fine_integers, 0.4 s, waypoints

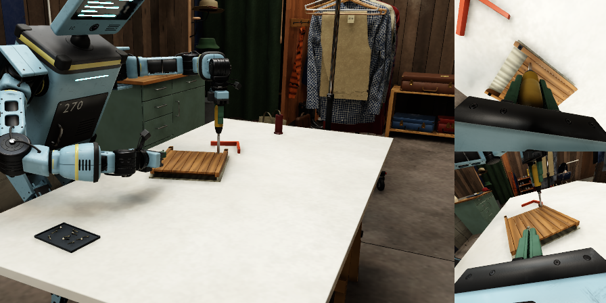R 507 -48 872, -3 99 -16, 100 3 0, 2. L 559 278 939, 0 0 -100, 69 -72 0, 34. Base. Camera 1361 -1259 1328, -43 86 -29, 89 45 2
50664,-4806,87207,-13009,-13409,-11070,174,55880,27838,93886,29107,11764,3,3399,0,0,0

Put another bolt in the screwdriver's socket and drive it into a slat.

50627,-4835,87210,-13006,-13411,-11078,0,55842,27862,94202,29069,11900,39,2453,-5,-15,1
